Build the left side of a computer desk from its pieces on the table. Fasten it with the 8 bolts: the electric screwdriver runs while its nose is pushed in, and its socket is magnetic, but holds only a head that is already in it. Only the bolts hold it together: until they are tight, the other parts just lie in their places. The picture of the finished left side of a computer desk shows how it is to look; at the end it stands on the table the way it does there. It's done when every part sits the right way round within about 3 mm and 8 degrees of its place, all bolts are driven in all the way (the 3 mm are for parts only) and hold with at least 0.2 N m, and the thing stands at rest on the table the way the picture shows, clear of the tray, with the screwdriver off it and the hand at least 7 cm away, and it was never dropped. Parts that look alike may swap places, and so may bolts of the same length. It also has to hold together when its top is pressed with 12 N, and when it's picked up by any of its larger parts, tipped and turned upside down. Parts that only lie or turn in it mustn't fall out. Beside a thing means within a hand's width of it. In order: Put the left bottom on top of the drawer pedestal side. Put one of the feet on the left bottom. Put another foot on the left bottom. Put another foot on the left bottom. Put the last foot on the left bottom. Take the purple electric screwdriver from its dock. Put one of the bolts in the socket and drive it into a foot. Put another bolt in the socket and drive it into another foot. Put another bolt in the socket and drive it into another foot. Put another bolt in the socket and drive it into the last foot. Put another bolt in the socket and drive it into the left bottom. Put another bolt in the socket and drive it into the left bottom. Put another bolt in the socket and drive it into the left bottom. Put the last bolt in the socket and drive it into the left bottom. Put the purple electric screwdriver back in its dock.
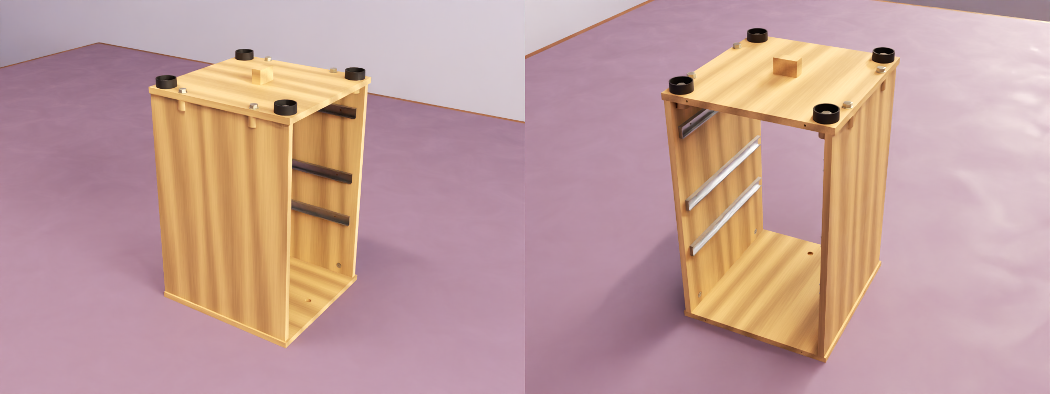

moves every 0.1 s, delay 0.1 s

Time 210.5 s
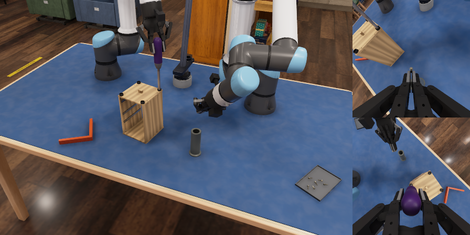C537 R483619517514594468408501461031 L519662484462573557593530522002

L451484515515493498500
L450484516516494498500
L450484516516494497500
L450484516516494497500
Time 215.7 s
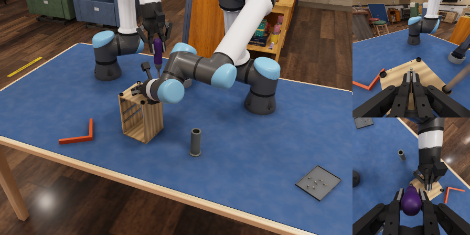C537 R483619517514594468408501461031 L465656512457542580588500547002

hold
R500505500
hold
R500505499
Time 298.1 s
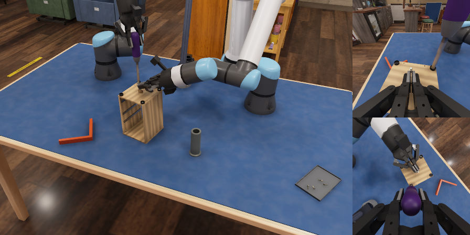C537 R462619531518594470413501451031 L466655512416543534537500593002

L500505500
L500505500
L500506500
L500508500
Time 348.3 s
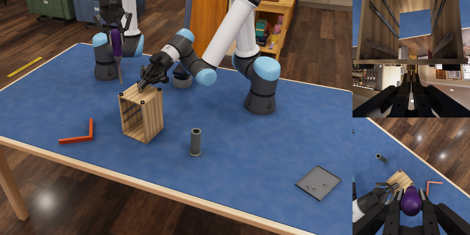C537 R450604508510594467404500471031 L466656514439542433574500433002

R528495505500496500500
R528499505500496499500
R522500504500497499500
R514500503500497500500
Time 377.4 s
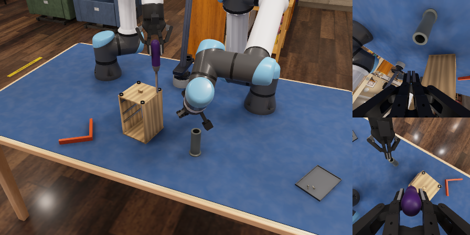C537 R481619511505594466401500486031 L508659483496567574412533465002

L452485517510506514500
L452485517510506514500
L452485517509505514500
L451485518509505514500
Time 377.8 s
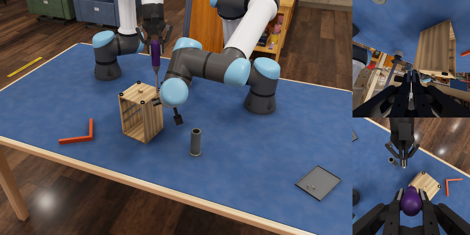C537 R481619511505594466401500486031 L490653490492557582405520476002

L452488520509505514500
L457494523508504512500
L465500527506502510500
L475508530504501507500
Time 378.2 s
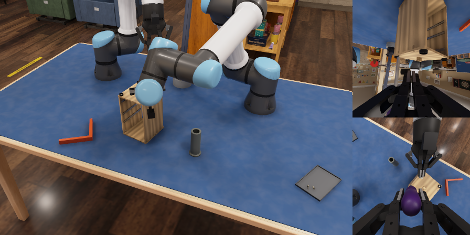C537 R482619511505594466401500486031 L470649501489545588401503486002

L484513528503500504500
L492513521
L496510514
L498506508
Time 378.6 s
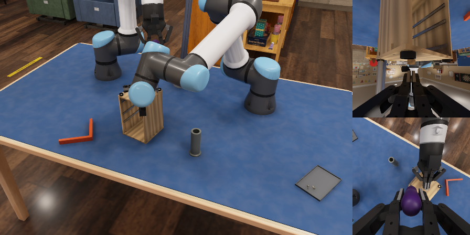C537 R481619511505594466401500486031 L465654511487542590401501486002

L499503504
hold
hold
hold
hold
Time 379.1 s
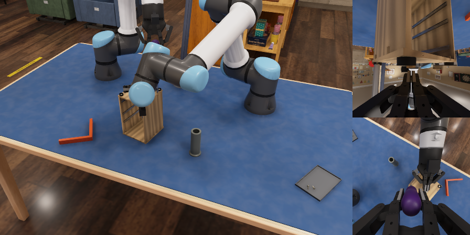C537 R481619511505594466401500486031 L465655512487542590401500486002

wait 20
R500504500 L500501500
R500505500 L500502500
R500505500 L500502500
R500505500 L500502500
L500503500
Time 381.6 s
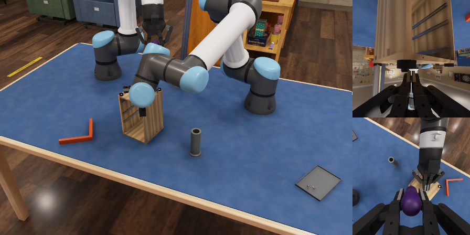C537 R481619511505594466401500486031 L465655512487542590401500486002

R500505500 L500504500
L500504499
R500505500
L500504500
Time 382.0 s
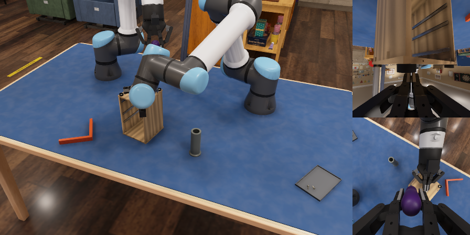C537 R481619511505594466401500486031 L465656511487542590401500486002

R500505500 L500504500499500500500
hold
R500505500
hold
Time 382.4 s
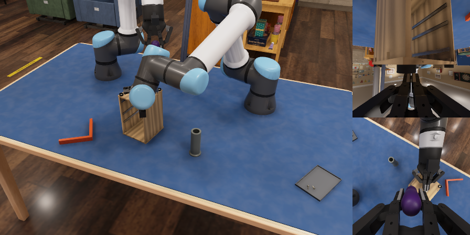C537 R481619511505594465401500486031 L465656511487542590401500486002

R500506500
hold
hold
hold
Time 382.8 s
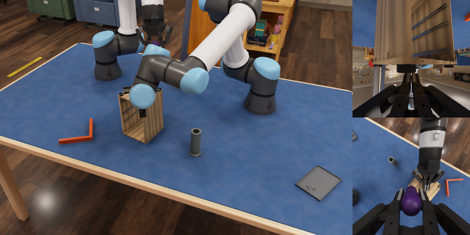C537 R481620511505594465401500486031 L465656511487542590401500486002

hold
L500503500
R500506500
hold
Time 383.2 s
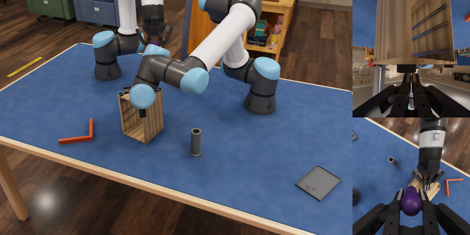C537 R481620511505594465401500486031 L465656511487542590401500486002

L500504500
hold
hold
hold
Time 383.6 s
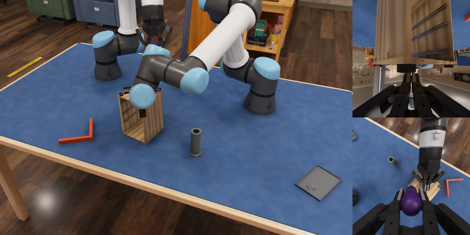C537 R481620511505594465401500486031 L465656511487542590401500485002

hold
R500506500
hold
hold
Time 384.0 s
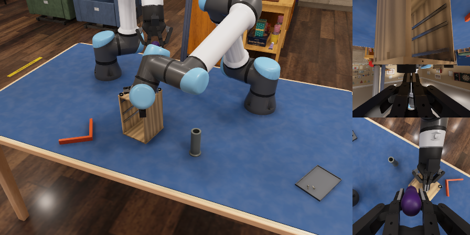C537 R481620511505594465401500486031 L465656511487542590401500486002

L500503501
hold
L500504501
R500506500
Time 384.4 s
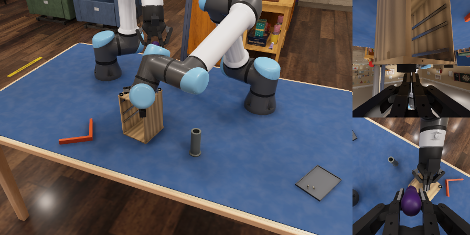C537 R481620511505594465401500486031 L465656511487542590401500486002

hold
hold
hold
hold
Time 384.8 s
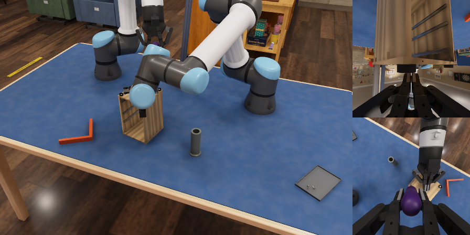C537 R481620511505594465401500486031 L465656511487542590401500485002

hold
hold
hold
hold
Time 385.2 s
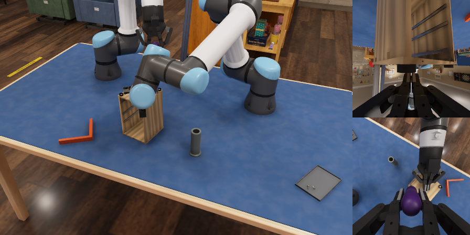C537 R481620511505594465401500486031 L465656511487542590401500485002

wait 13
R500504499
R500499499
R500493500
R500486500
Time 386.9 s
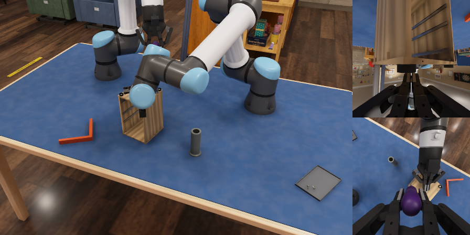C537 R481620511505594466401500486031 L465656511487542590401500485002

R499476501
R498465501500499500500 L500502501
R496462501500497500500 L500500501
R488472502501491500500 L500498501
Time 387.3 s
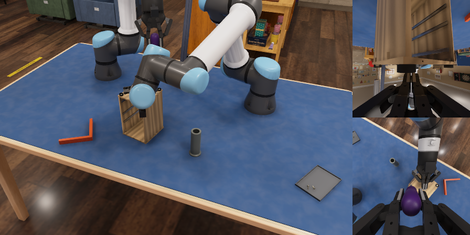C537 R481608511505594466401500485031 L465656511487542590401500486002

R481487503501485500500 L500497501
R477496504500483500500 L500497500
R477499505500483500500
R479500504500484500500
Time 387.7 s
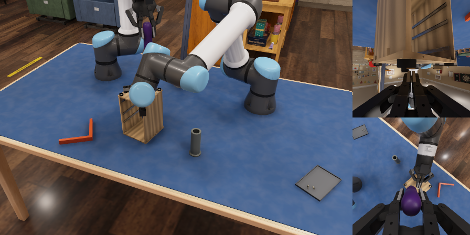C537 R474603513511594468406500467031 L465655512487543589401500486002

R482501503500487500500
R488500503500491500500
R493500502500495500500
R496500501500497500500
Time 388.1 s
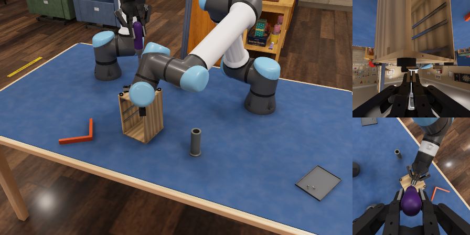C537 R466603514518594471415501448031 L465655512487543590401500486002

R498499500
hold
hold
hold
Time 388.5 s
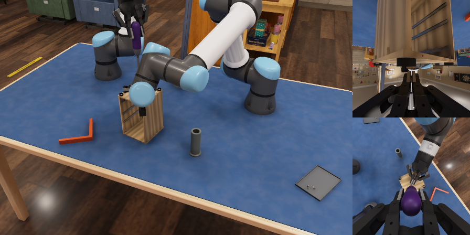C537 R465603514519594471416501447031 L465655512487543590401500486002

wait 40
R500501500
R500506500500499500500
R500510501
R500509501500499500500
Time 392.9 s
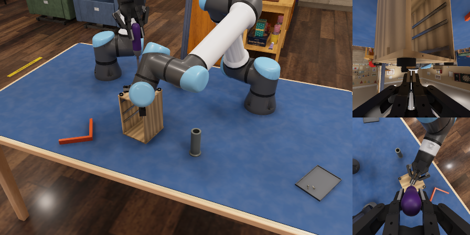C537 R465606514519594472416501446031 L465655512487543590401500486002

R500505500
R499503500
hold
hold
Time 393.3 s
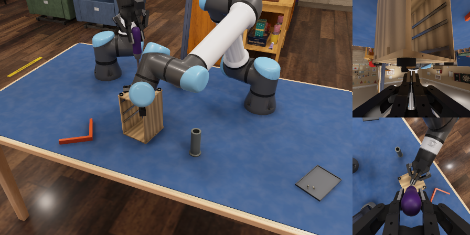C537 R465608514519594472416501445031 L465655512487543590401500486002

hold
R500500500
hold
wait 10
R500501499
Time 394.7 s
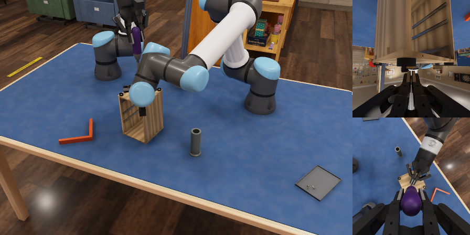C537 R465608514519594472416501445031 L465655512487543590401500486002

R500503499
R500503500
hold
hold
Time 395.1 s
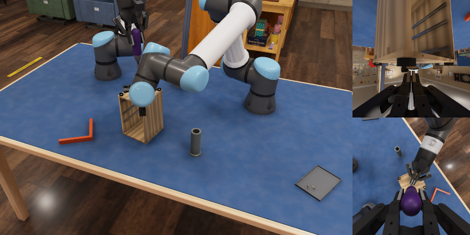C537 R465609514519594472416501445031 L465655512487543590401500486002

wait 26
L500500500500500500514
L500500500500500500504
hold
hold
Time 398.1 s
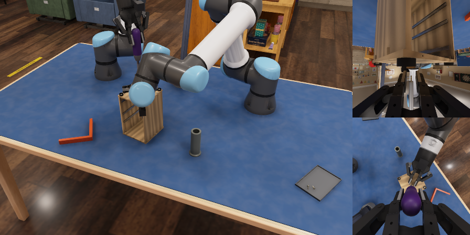C537 R465609514519594472416501445031 L465655512487543590401500486008

hold
hold
R500496499 L501498496
R501490496 L502493489
R506491488 L508490479499499498500
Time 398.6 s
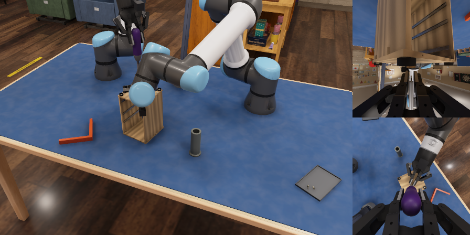C537 R465609514519594472416501445031 L465654511487543590401500486010

R513497476 L517488470498497494500
R515505469 L526492470497495490500
R515509471499500500500 L532499475496494487500
R511510479 L535505482495493485500
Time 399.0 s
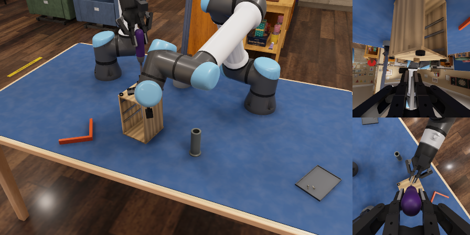C537 R469608505519594472416501445031 L472650499487546588402508481010

R506510487 L537507485494491484500
R503508493 L537507485494491484500
R502506496 L536507484494491484500
R501505498 L536507484494490484500
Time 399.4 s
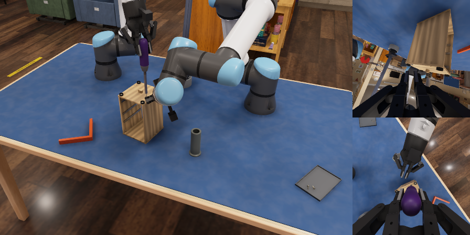C537 R473612498519594471416500445031 L490653491488557581411530465010

R500504500 L536506484494490485500
R500503500 L537506484493490485500
R500502500 L536506484493490486500
L536507484493489486500
